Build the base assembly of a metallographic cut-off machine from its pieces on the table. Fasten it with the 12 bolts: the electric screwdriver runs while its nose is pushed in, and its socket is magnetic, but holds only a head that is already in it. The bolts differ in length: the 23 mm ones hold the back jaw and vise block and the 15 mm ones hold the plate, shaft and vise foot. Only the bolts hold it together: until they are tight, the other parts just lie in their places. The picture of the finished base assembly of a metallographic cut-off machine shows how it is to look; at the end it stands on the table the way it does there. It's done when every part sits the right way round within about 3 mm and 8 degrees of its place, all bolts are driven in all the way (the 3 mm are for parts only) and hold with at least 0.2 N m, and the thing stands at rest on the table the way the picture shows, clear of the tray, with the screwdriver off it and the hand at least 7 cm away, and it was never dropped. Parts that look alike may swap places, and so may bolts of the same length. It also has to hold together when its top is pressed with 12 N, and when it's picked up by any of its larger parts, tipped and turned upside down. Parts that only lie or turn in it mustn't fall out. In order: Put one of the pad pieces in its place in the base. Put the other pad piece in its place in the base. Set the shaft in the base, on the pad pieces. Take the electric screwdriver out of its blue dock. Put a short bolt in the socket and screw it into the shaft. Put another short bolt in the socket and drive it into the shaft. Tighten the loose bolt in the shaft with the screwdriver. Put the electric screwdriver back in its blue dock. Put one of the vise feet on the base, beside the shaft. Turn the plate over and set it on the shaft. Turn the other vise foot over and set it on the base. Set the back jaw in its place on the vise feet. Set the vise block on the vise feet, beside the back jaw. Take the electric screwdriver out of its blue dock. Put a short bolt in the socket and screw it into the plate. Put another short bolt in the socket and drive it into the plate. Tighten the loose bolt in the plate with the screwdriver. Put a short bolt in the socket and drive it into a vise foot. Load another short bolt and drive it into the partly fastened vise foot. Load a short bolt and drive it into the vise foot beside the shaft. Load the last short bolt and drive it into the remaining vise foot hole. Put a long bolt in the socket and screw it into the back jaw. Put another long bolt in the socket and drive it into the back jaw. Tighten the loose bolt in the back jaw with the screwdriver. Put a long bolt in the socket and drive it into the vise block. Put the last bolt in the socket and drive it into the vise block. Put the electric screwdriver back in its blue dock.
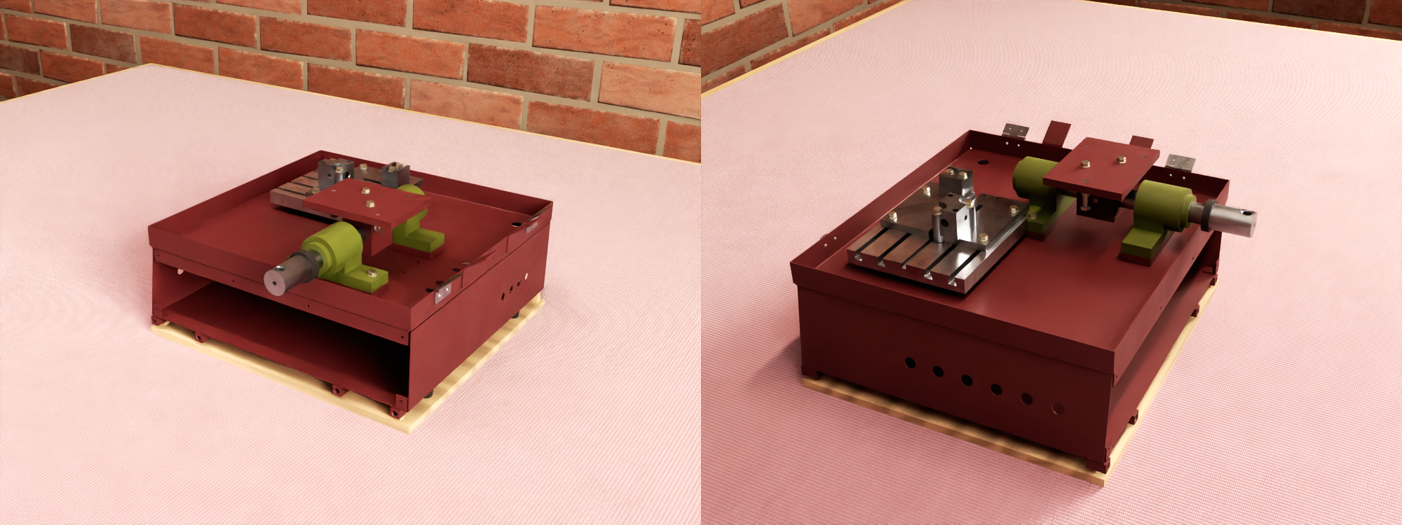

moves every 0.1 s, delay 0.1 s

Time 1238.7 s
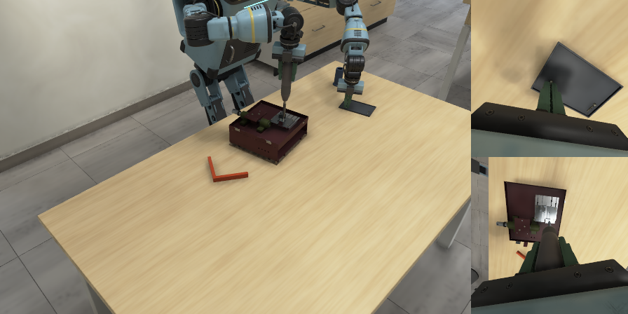C539 R544682587500600500596500473036e467634585 L626757660500600501597501475002e624655722

hold
hold
hold
hold
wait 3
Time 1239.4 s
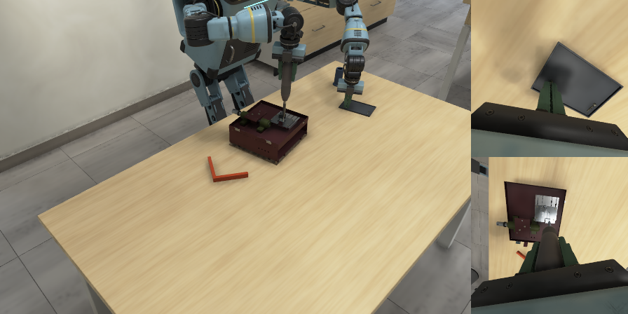C539 R544682587500600500596500473036e467634585 L627757660500600501597501475002e624655722

hold
hold
hold
hold
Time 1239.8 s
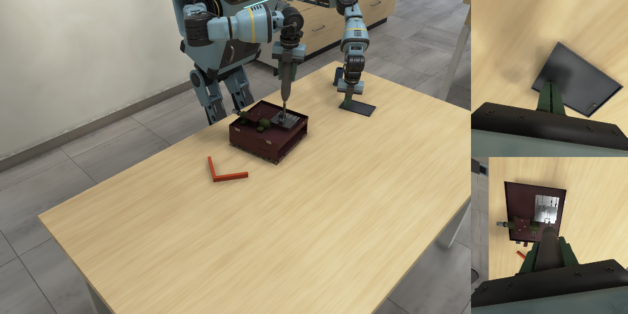C539 R544682587500600500596500473036e467634585 L627757660500600501597501475002e624655722

hold
hold
hold
hold
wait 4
